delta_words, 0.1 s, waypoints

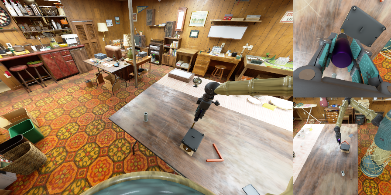R 400 567 498, -1 100 1, -51 0 -86, 33. Camera 1633, 0 63 77, 100 0 0

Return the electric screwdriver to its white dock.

R right 1 down 5 tipaway 0 close 33
